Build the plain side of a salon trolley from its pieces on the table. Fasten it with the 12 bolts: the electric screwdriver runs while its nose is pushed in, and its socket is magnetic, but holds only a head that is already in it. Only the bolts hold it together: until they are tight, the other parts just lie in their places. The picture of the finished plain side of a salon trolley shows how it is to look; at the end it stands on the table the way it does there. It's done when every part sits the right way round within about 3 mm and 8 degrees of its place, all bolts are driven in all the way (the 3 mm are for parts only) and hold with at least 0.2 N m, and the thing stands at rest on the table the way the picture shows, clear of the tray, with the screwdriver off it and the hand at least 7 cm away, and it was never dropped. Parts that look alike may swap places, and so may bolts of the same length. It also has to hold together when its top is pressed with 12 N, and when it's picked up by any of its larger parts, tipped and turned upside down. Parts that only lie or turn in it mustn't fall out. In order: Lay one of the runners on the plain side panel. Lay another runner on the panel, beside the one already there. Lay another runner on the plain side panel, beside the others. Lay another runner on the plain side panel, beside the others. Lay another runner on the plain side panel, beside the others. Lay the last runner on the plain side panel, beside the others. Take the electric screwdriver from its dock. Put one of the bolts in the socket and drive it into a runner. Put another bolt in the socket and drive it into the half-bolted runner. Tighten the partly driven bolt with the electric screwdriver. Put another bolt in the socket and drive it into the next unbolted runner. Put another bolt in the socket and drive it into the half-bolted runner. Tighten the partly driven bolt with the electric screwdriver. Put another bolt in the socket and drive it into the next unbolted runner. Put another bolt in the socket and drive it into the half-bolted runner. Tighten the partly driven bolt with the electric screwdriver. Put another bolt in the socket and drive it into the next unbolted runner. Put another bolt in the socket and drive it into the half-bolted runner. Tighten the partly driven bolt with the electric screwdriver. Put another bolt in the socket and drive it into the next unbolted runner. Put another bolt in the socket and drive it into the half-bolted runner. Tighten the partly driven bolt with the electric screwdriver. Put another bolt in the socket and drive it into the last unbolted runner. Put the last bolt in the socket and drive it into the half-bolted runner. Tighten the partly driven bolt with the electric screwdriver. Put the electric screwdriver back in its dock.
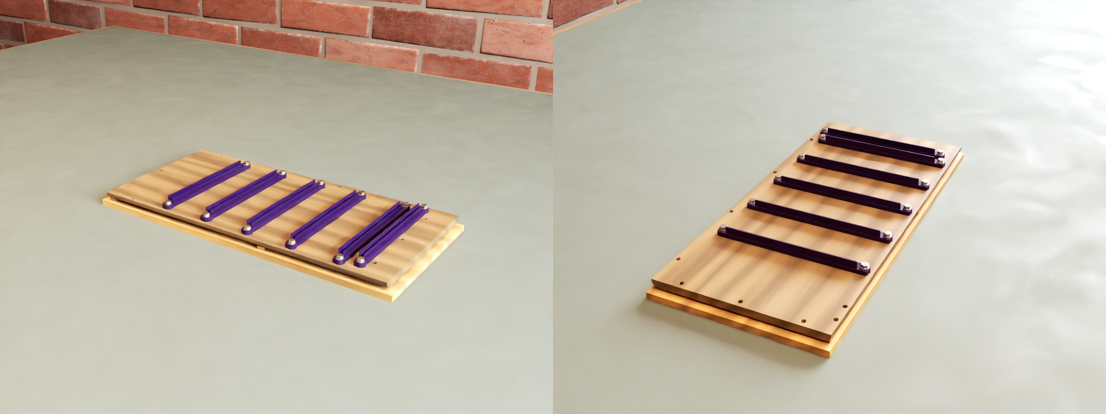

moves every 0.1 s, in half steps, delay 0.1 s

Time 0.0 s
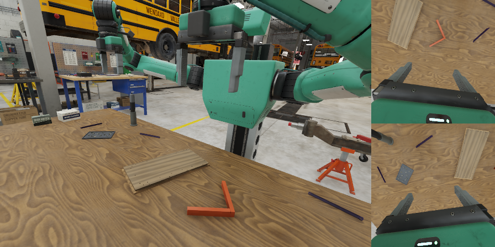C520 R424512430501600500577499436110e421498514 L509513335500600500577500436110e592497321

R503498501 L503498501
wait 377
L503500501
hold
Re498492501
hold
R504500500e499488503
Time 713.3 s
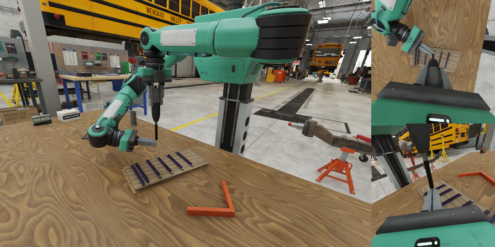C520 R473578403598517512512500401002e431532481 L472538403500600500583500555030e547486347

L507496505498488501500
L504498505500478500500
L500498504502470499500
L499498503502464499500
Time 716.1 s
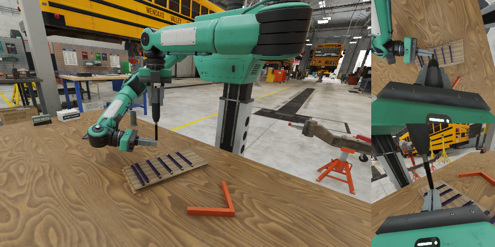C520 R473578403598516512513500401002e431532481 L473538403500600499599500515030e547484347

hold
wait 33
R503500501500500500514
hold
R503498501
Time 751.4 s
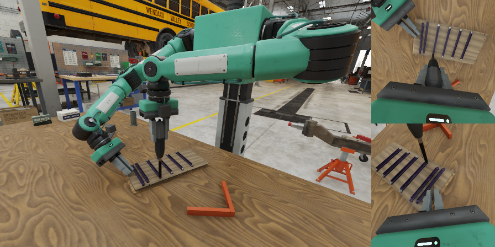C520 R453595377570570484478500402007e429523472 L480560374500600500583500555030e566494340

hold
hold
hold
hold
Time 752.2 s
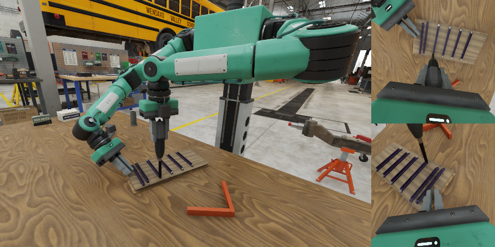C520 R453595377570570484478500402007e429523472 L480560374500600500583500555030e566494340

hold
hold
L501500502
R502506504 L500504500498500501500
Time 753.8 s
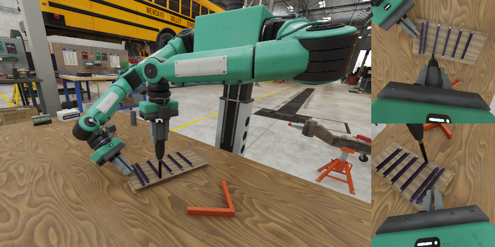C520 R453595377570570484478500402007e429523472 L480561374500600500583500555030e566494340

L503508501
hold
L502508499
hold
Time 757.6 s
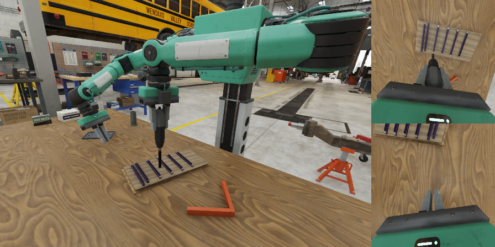C520 R413585419541591491447515416007e409503511 L480550373500600499583501555030e566489339

R435494573510518517500
R434496571510518517500
R434496570509518518500
R433496572508518516500
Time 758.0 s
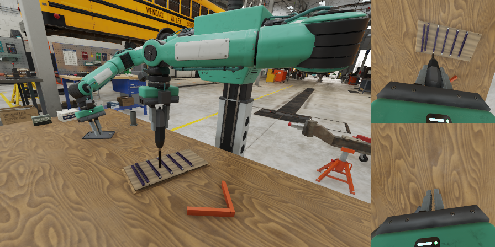C520 R396585437526596494433513427007e408496525 L480550373500600499583501555030e566489339

R431496573508518516500
R431496573509518518500
R433496572507518519500
R431496573506518517500e504480531
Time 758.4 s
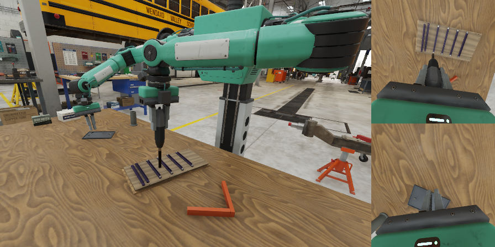C520 R380584453513599497422508437007e409492535 L480550373500600499583501555030e566489339

R434504570505518515500
R446526555502514514500
R467542538503508510500
R485540516503504505500
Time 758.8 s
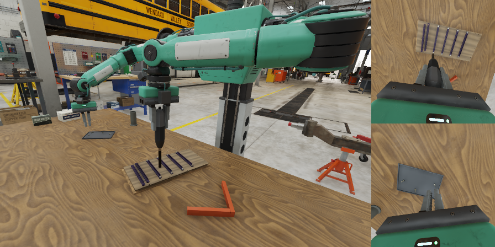C520 R368587466503600499415501447007e409490539 L480550373500600499583501555030e566489339

R497528504
R503512501
hold
hold
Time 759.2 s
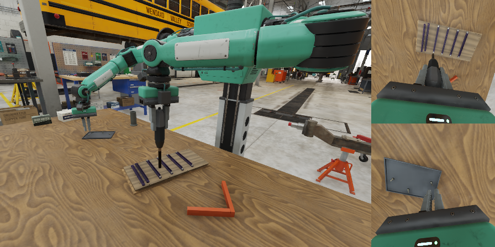C520 R365594468500600500414500448007e410493537 L480550373500600499583501555030e566489339

hold
hold
hold
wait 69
R505498496500494500500
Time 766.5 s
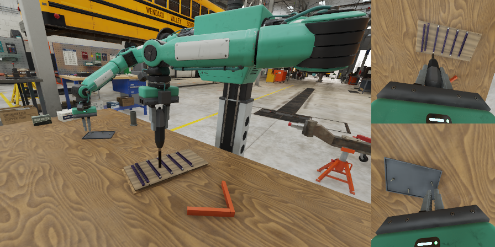C520 R365594468500600500414500448007e410493537 L480550373500600499583501555030e566489339

R509502491500482500500
R513506485498466501500
R517512481498452501506
R517514481500454500500
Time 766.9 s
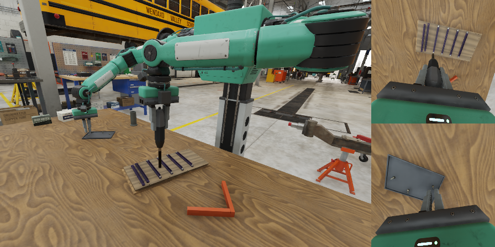C520 R367596465500600499429500429013e409495535 L480550373500600499583501555030e566489339

R513514485500466500500
R507514492500482500500
R505512497
R503506501
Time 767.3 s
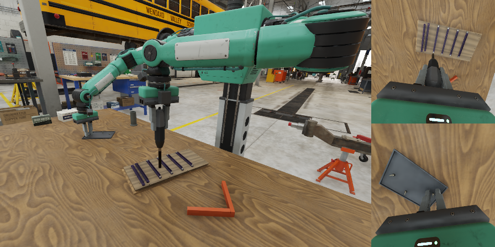C520 R369600463501600499442500419013e409496533 L480550373500600499583501555030e566489339

R503500501501500502487
hold
hold
hold
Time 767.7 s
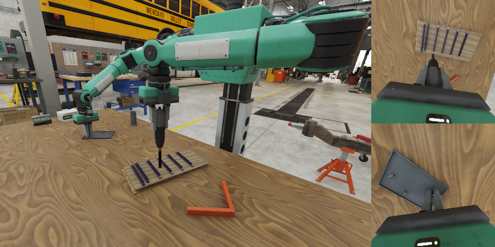C520 R369600463500600500442500419006e409497533 L480550373500600499583501555030e566489339

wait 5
R503492501
R504484500
R512482501
R521492501
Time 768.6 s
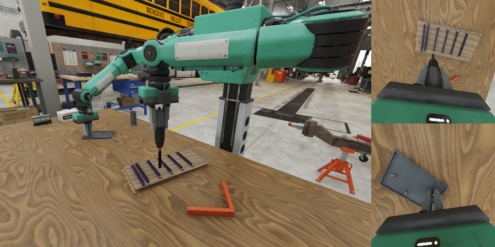C520 R369598463500600500442500418006e409496533 L480550373500600499583501555030e566489339

R519502502
R509508500
R502508499
R502502499500500500516
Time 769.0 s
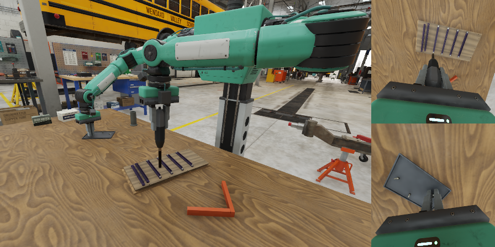C520 R372600463500600500442500419006e410496534 L480550373500600499583501555030e566489339

hold
hold
hold
R503498501
hold
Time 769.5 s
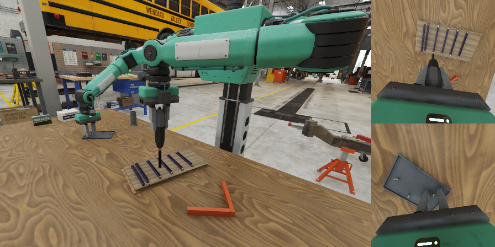C520 R372600463500600500442500419022e410496534 L480550373500600499583501555030e566489339

hold
R503488501500502500500
R502474504500508500500
R496470511498528501500
R487476519498552501487
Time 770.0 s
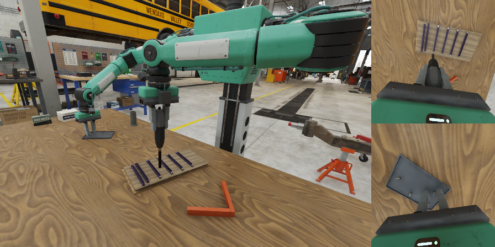C520 R372597464500600500438500422022e410495535 L480550373500600499583501555030e566489339

R486484522500554500500
R490490516500540500500e498492501
R495492509500522500500
R500494504500508500500
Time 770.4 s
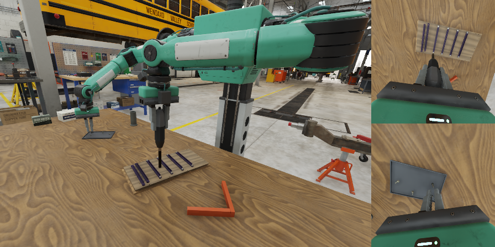C520 R368594468500600499414500448008e410493538 L480550373500600499583501555030e566489339

hold
hold
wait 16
R502498499 L503494501
R503504496 L500488513
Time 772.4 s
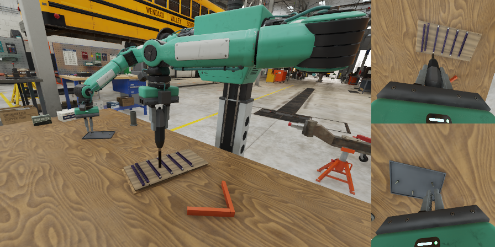C520 R369594468500600499414500449008e410492539 L480550373500600499583501555030e566489339

R504514494 L496478529
R504520494500498500500 L491466546
R505520496 L488454563
R505516497 L486448573502500499500
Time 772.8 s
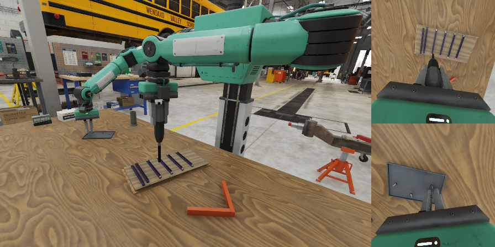C520 R369598466500600499414500448008e410495536 L478545381500600499583501555030e561486341

R503510501501500502500 L485446576
R503504501 L487450570
R504500500500500500492 L488454563
L491464546
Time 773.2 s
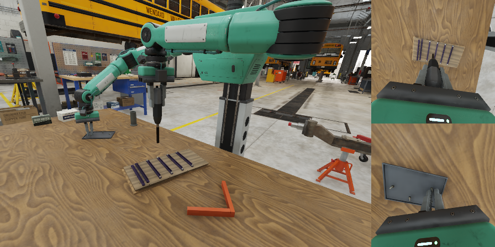C520 R369600466500600500414500448008e410496535 L474535397500600500583500556030e550482345

L494474529
L498486514
hold
hold
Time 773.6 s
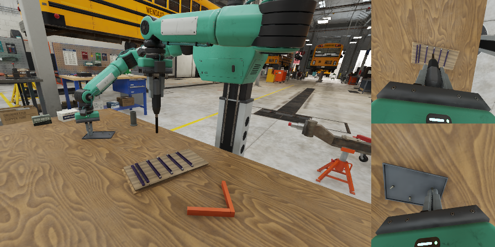C520 R369600466500600500414500448002e410496535 L473530403500600500583500556030e547481347

R502496499
R502480499
R504458500
R524444491501494493500
R547440478503486483500 L505496502
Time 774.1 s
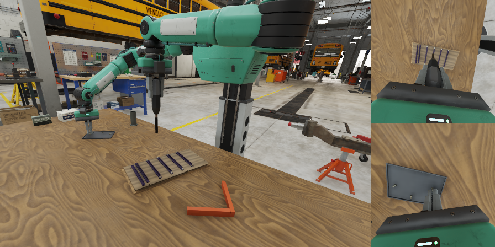C520 R369596466500600500414500448002e410494537 L473531403500600500583500556030e547481347

R570458462501480475500
R588482451501474469500
R592494447501472466500
R589494446499474465500
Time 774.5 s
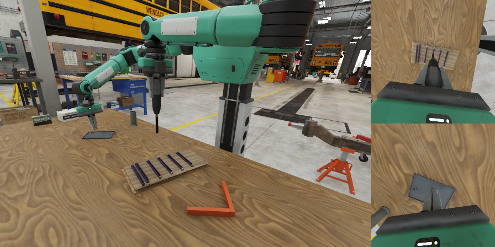C520 R383588459517598502424514436002e409493534 L473531403500600500583500556030e547481347

R589492446496474464500
R589490446494474465500e499522443
R589488446493476466500
R589488449491476467500
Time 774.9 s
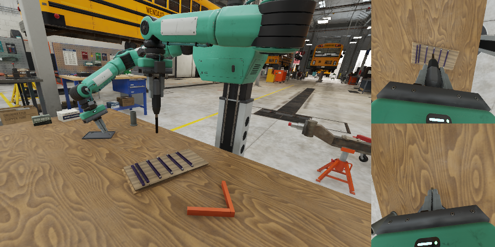C520 R402587446542591506445530422002e408498524 L473531403500600500583500556030e547481347

R589490451490476465500
R590488448489478463500
R590490448487480464500
R591488450485480465500
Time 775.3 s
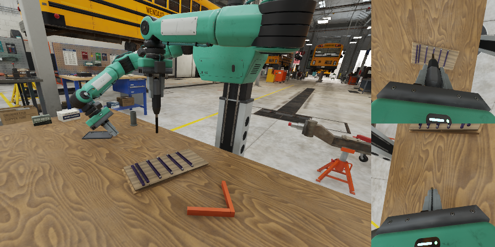C520 R424584433566575509472535411002e411507510 L473531403500600500583500556030e547481347

R589488451485482465500
R589490449483484464500
R589490449483486464500e528542442
R588488451481486465500
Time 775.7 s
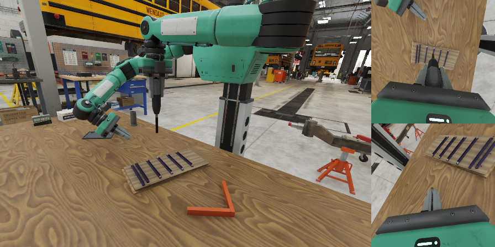C520 R441582423581558511492529405002e414514502 L473531403500600500583500556030e547481347

R588486451480488463500
R587484450480490463500
R582484450479492466500
R579484451480492467500
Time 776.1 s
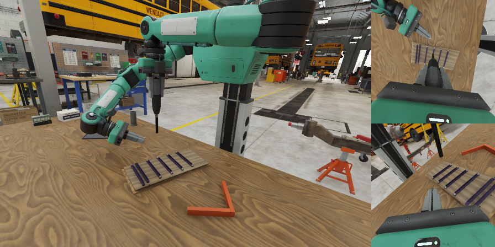C520 R462579410594532512509512401002e424526487 L473531403500600500583500556030e547481347

R561488464485494474500
R540492477490498485500
R520496490495500494500
R508498498
